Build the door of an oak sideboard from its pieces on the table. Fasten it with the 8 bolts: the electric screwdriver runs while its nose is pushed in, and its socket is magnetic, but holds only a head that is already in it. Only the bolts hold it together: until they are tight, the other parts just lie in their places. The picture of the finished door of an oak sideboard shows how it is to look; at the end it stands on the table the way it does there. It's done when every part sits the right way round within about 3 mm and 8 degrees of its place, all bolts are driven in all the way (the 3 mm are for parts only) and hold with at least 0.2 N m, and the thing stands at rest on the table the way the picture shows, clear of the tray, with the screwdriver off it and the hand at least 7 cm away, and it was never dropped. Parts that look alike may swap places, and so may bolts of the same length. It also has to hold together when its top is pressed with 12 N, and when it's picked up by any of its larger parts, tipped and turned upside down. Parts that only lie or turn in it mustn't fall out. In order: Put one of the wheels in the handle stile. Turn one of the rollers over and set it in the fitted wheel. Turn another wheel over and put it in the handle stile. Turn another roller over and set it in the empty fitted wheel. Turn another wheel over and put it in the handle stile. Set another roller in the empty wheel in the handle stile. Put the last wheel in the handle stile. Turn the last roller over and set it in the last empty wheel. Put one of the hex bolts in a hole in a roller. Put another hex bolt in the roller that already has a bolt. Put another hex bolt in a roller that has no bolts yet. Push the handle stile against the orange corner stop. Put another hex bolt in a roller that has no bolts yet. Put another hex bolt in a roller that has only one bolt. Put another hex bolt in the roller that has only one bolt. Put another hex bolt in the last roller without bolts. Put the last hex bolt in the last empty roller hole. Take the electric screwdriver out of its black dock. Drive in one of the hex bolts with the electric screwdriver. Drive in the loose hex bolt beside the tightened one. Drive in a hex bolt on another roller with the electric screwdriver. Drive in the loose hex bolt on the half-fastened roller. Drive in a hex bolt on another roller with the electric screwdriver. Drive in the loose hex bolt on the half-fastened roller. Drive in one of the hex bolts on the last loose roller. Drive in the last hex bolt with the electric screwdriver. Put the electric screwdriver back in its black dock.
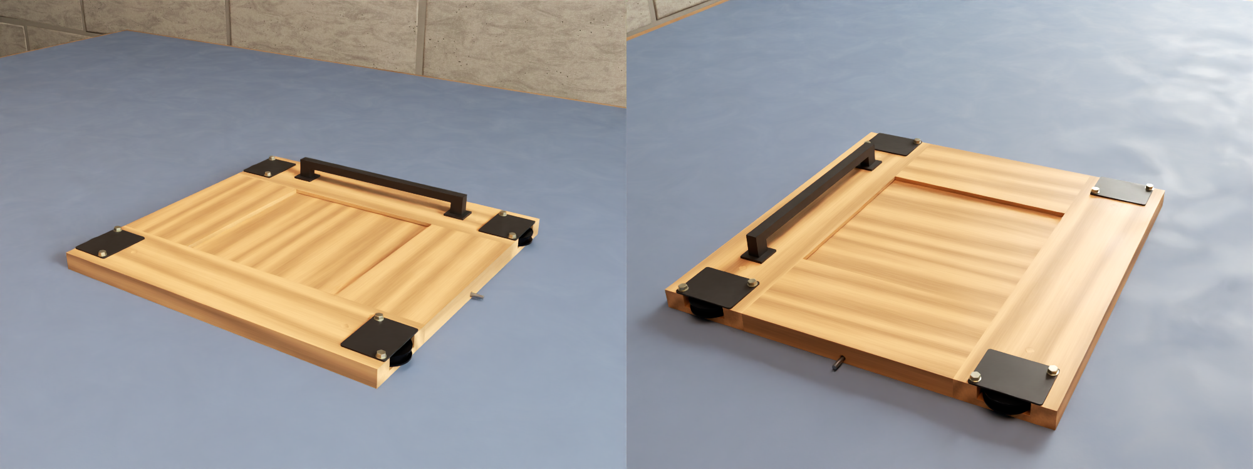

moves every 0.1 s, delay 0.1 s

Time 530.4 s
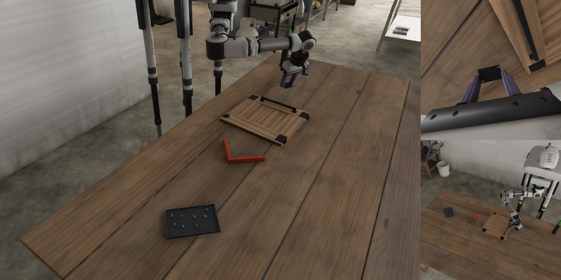C537 R586648552487596524413500451046e503595537

R452498472496493497500
R451500472496492497500
R451499472495492497500
R451499472495492498500
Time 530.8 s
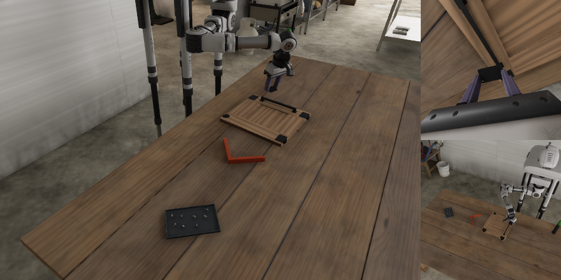C537 R566648541490598516419501442046e482592543

R451499472496492497500
R451499472496492497500
R451498473496493497500
R451497474496493497500e462503529
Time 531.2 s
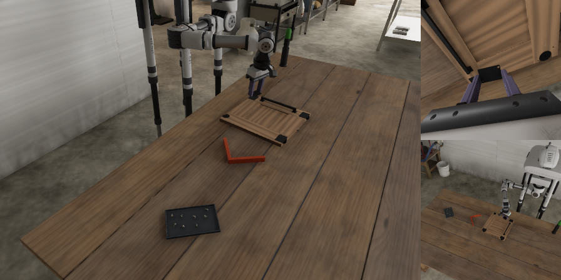C537 R546647530493599509426501433046e465592554

R451497474496492497500
R453497475496492496500
R456495475496493496500
R461497478497494497500
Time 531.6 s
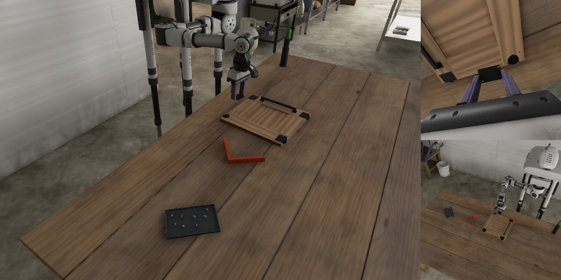C537 R526646520498600503433501426046e451594566

R468498482497495498500
R477500487498496499500
R484500491499498499500
R492500495
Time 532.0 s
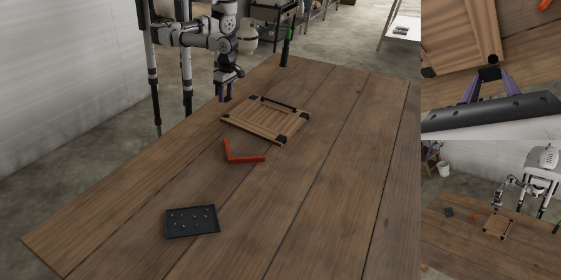C537 R516646514500600501438500422046e447594571

hold
hold
R500500500
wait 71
R503508497
R506518493
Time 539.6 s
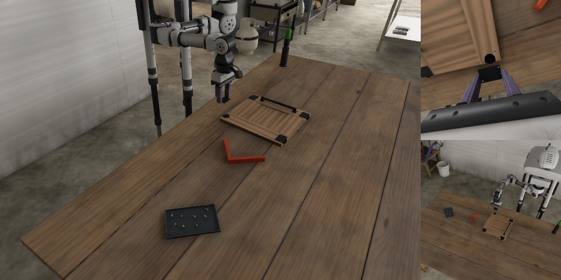C537 R515646513500600500438500422046e447595571

R508526491500500501500
R508527492
R505523495499500501500
R503518498
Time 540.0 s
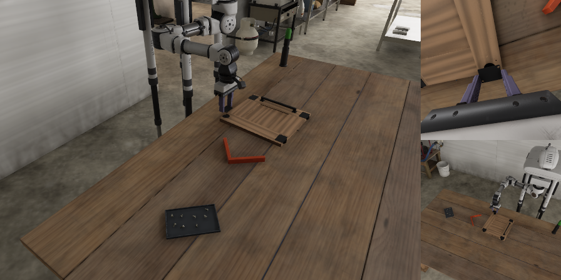C537 R518657510499600500438500422046e450599567

R501512500
R501508500
R500505500
R500504500
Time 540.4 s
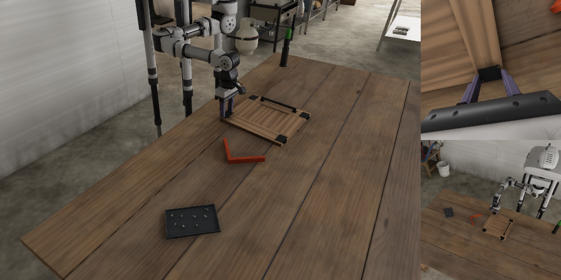C537 R519661510499600500438499422046e450601567

R500502500
hold
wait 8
R501502501
hold
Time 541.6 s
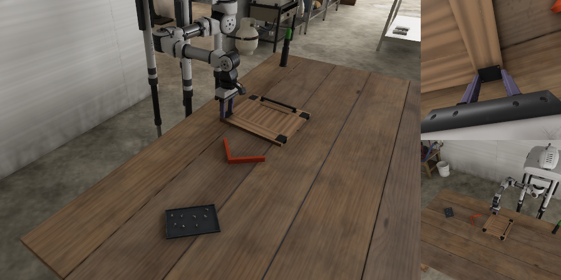C537 R519661510499600500437499422046e450601567

R500501501
hold
hold
R499502500
hold
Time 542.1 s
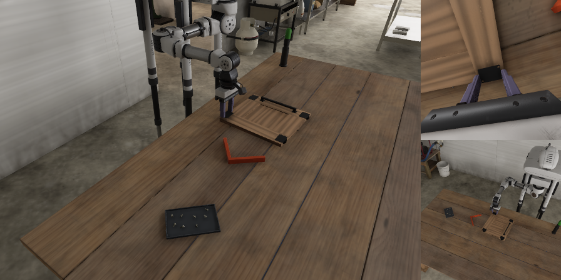C537 R519661510499600500438499422046e450601567

R499500499
R500500499
R501500498
hold
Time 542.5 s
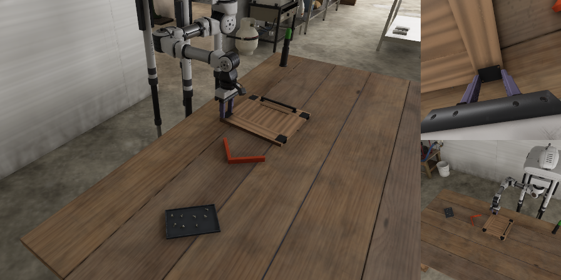C537 R519661510499600500438500422046e450601567

R501500499
hold
R502500500
hold
R501500501500500500500
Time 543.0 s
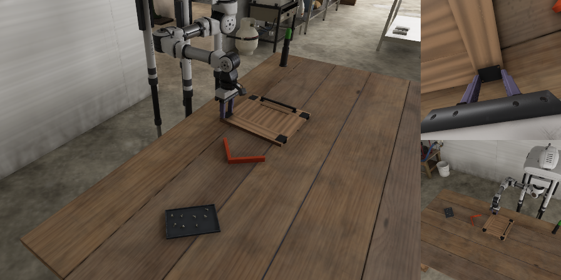C537 R519661510499600500437499422046e450601567

hold
R500500501
R500499500
hold
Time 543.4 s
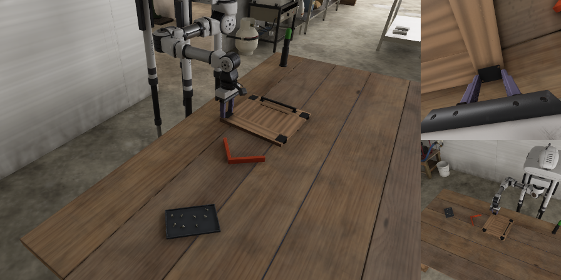C537 R519661510498600500437499422046e450601567

hold
hold
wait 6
R500501500
R499503500
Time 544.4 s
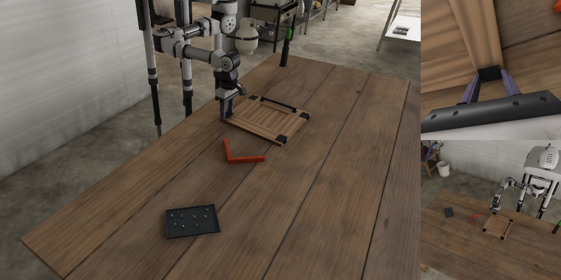C537 R519661510499600500437499422046e450601567

R499504501
R500504501
R500503500
R500503500
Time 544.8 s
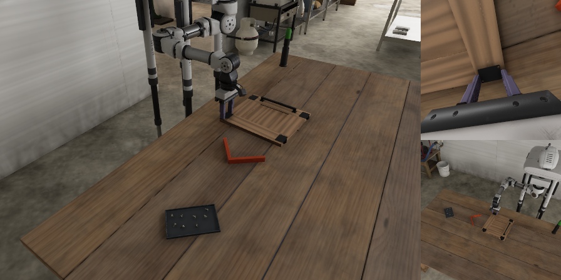C537 R519663510499600500437499422046e450602567

R500503500
hold
hold
hold
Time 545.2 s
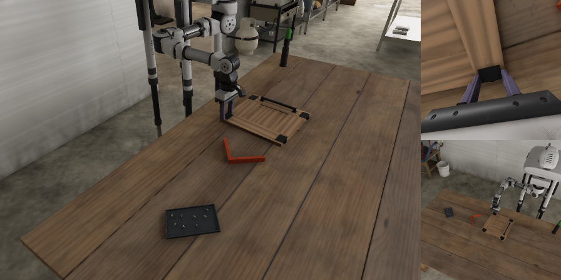C537 R519663510499600500437499422046e450602567

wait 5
R500500500500500500514
R500500500500500500504
hold
hold
hold
hold
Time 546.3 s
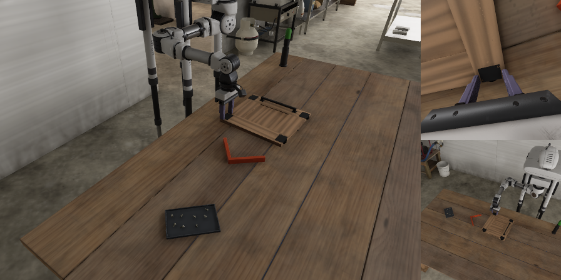C537 R519663510499600500437499422050e450602567

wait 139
R500499500
R500493500
R501486500
R503482501499497498500
R507481503497492496493
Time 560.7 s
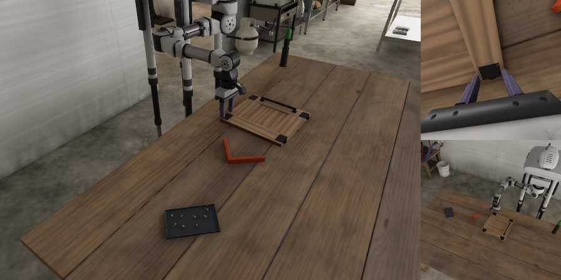C537 R519659510500600500439499421050e450600567

R514482507494483491500
R521483511493475487500e488514516
R525485514493471483500
R527488515494469481493
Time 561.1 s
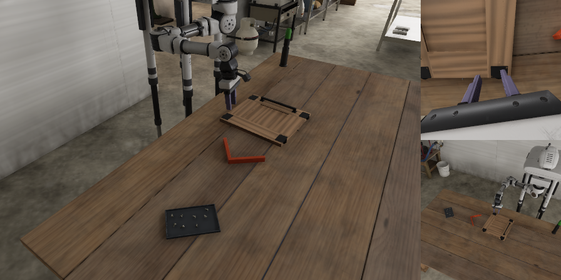C537 R526652513514599493461499408043e447601571

R527492516496468480500e497538513
R528494517499468479493
R529497516501468479500
R528498515503468480493
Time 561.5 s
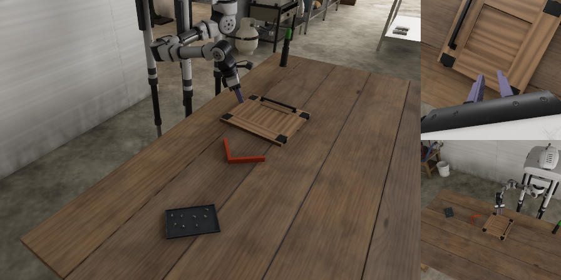C537 R538649520546589505510500401029e446618577

R528502515505467480500
R528505515508467481493
R529508515510468482500
R529511516511468483497
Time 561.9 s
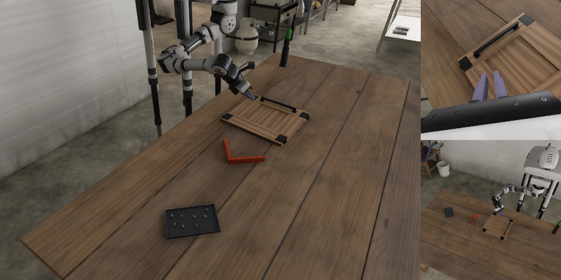C537 R550650527559572538554500416015e456629569

R527515515512469485500
R525517514513472488500
R521516511512476491500e538505475
R517513509510481493500e530496478
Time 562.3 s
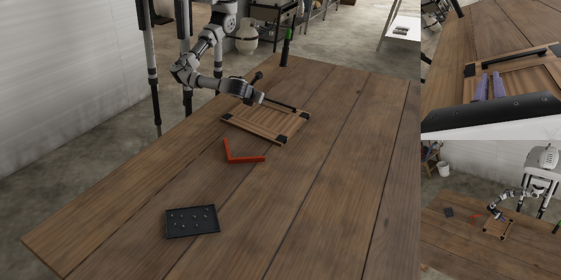C537 R560657532548552571583500444012e473635558

R512509506507487496500
R508506504504492498500e514494489
R504503502502496499500
hold
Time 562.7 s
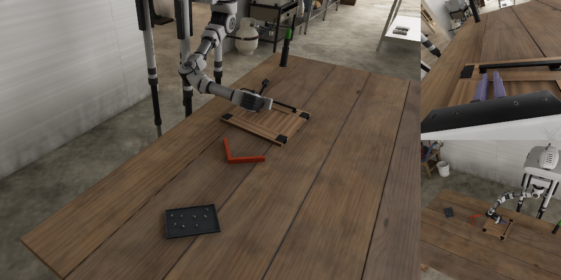C537 R564659534540544581590500456012e479632553

hold
hold
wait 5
B500498500
B500496500
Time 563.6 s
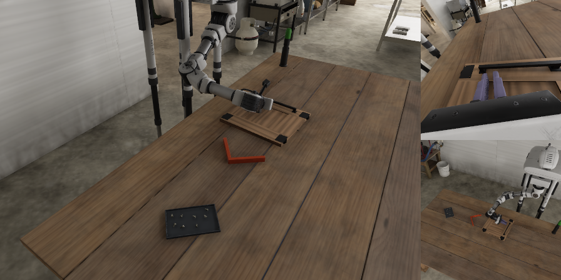C537 R564659534540544581590500456012e479632553

B501493500
B501491500
B501488500
B501486500
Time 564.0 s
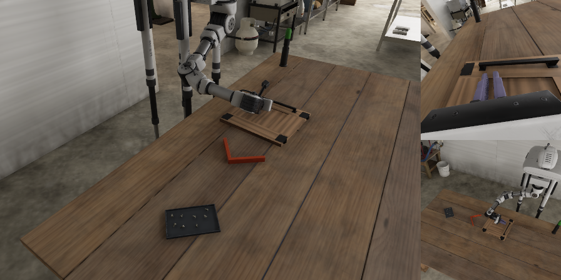C537 R562659531540544581590500456012e478632550

B502483499
B503481499
B503479500
B502476500
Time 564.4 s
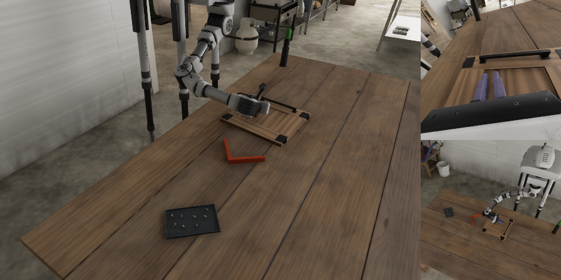C537 R559659524540544581590500456012e474632543

B502474500
B503472499
B504470499
B504467499
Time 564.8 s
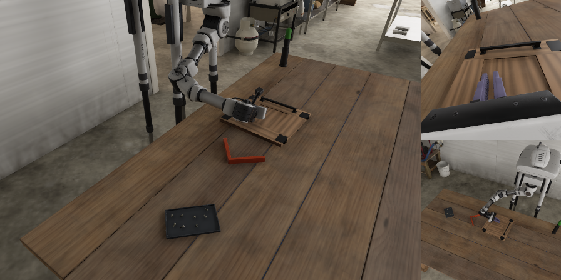C537 R553659513540544580590500456012e468632533

B503465500
B503464500
B504463499
B504461499
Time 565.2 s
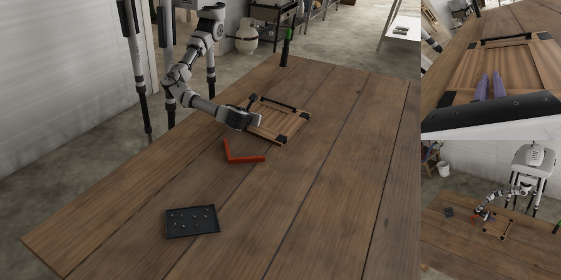C537 R546659500540544580590500455012e461632520

B504459499
B504457499
B505456499
B505455499
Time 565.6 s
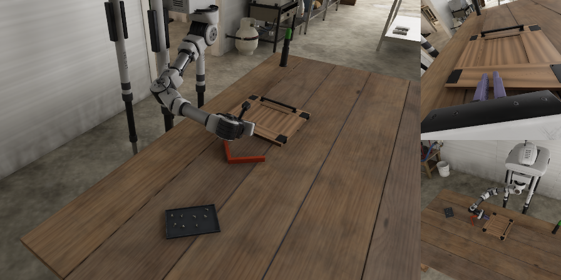C537 R537659485540544580589500455012e453632505

B505455500
B505454499
B505453499
B505452499
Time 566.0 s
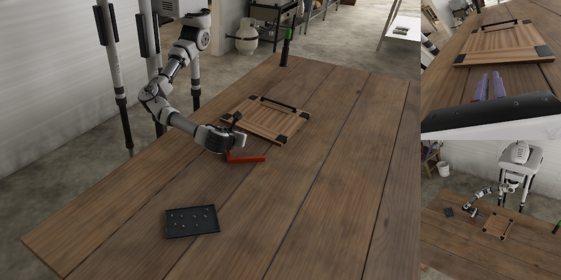C537 R528659468541544580589500455012e443632488

B505451500
B505451499
B505451499
B505451499
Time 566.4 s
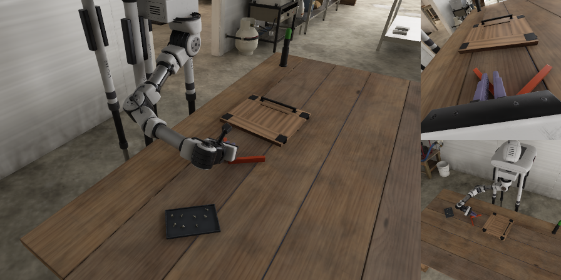C537 R518659450541544580589500455012e433632470

B505451499
B505452499
B505452499
B505452499
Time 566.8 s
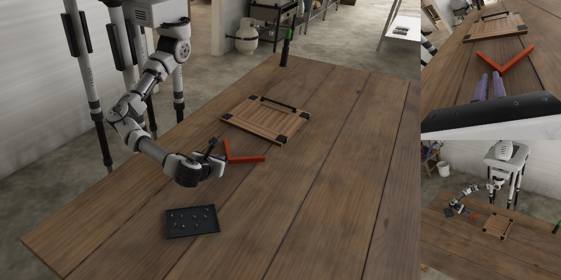C537 R508659432541544580589500455012e424632452

B505453499
B505454499
B505455500
B505455500
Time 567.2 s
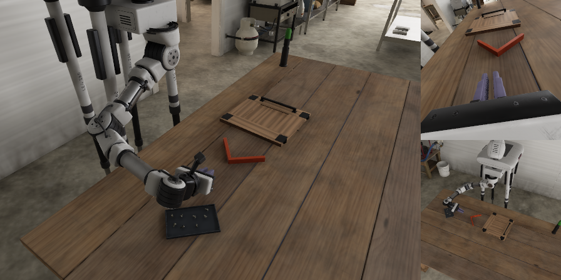C537 R498659415541544580589500454012e414632435

B505457499
B504458499
B504460499
B504461499
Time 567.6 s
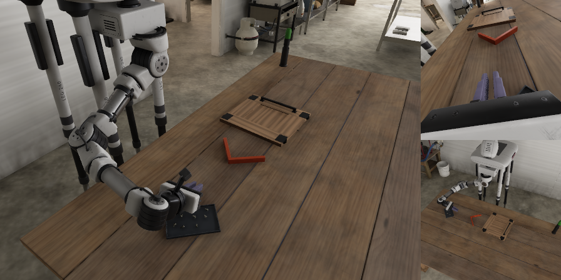C537 R490659399541544580589500454012e405632420

B504462499
B504464500
B504466500
B503468499
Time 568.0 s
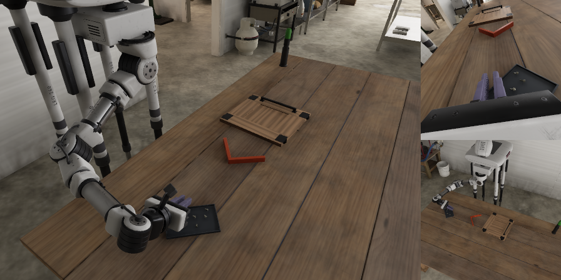C537 R483659387541544580589500454012e400632410

B503470499
B503473499
B503475500
B502477500
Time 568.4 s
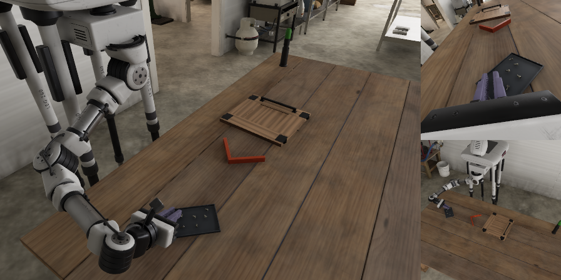C537 R476659376542544580589500454012e392632397

B502479500
B502481499
B502484500
B501486500
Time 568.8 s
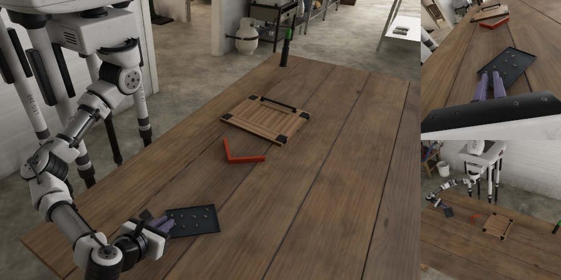C537 R472659368542544580589500454012e388632390

B501489500
B501491499
B501494500
hold
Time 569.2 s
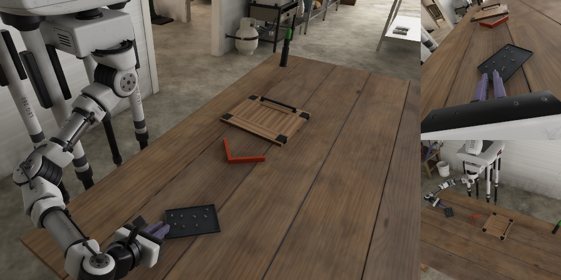C537 R470659365542544580589500454012e386632386

hold
hold
hold
hold
hold
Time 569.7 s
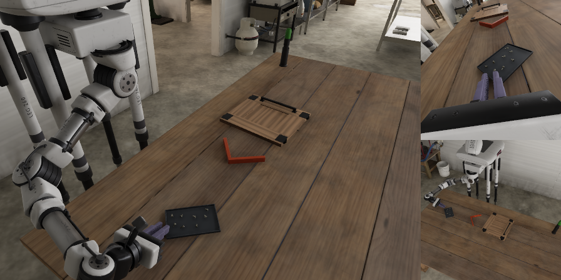C537 R470659365542544580589500454012e386632386

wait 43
R501500501
R504501504500499500500
R507502509
R509503511500499500500
R509503512500498500500
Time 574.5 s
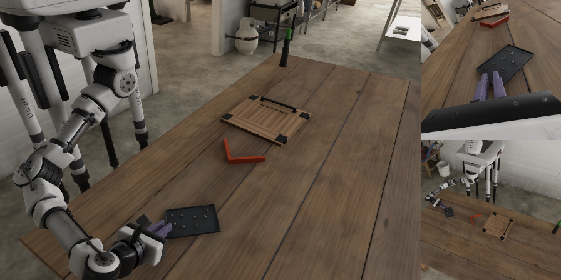C537 R473660368541544580589500455012e387633387

R509503512
R509502512500498500500
R508502512
R508502512500499500500
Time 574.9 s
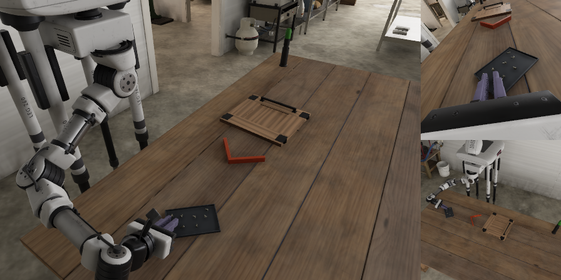C537 R476661372538544581590500457012e387635387

R508503512500499500500
R508504512500498500500
R508505511
R507505509500499500500
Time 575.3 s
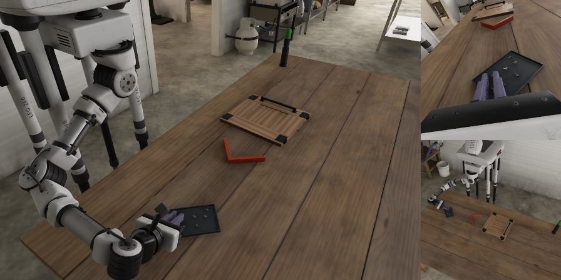C537 R480663378537544582591500459012e388637388

R504505505
R501505501
hold
hold
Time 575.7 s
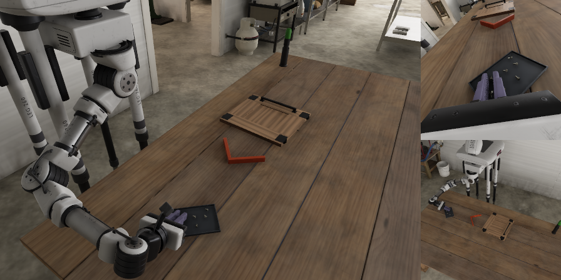C537 R481664379536544582591500459012e389638388

hold
hold
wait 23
R500501500499500500496
hold
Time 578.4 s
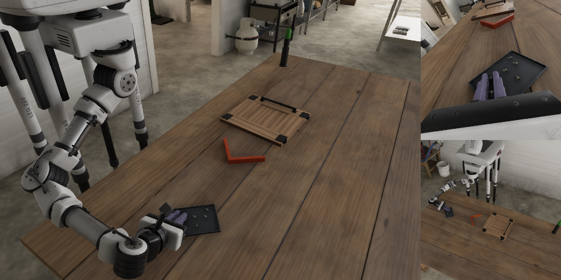C537 R481664379536544582591500459012e389638388

R500501500500500500496
R500501500500500500497
hold
hold
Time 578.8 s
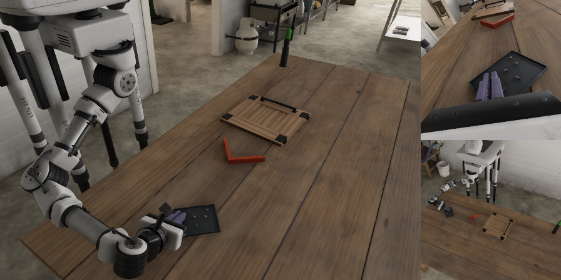C537 R480664379537544582591500459005e389638388

R500501500500500500504
hold
hold
hold
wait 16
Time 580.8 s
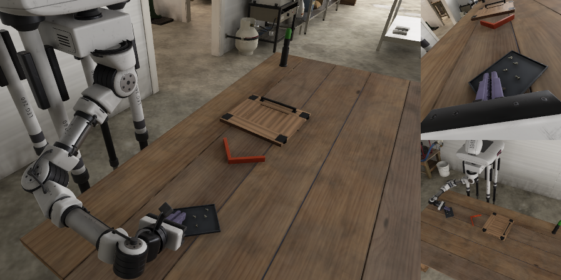C537 R480664379537544582591500459005e389638388

hold
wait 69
R500500500
R500495500
R500487501
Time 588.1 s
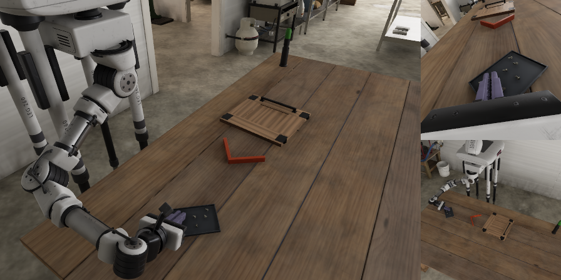C537 R480664379536544582591500459005e389638388

R503482497497506502500
R508481493495514503500
R512483488492524505500
R515484485490531507500
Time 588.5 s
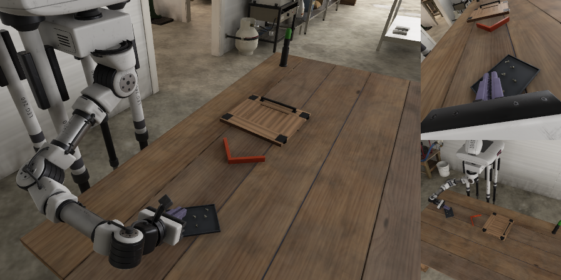C537 R482658378542548577587500452005e386635388

R516485482490535509500
R517486482491536510500
R518489481492537512500
R518492481493537513500
